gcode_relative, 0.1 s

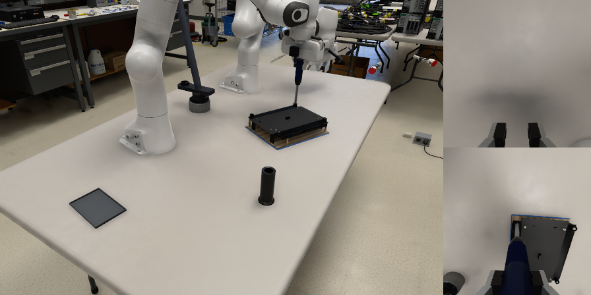R 406 159 991, 0 0 -100, 92 -40 0, 29. L 401 501 891, 0 1 -100, -34 -94 -1, 24. Camera 842 -1113 1375, -47 72 -51, 84 54 -1

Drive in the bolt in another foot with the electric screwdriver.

T1 G91 G1 X0.0 Y0.0 Z0.0 A0.0 B0.0 C0.0 S0.0
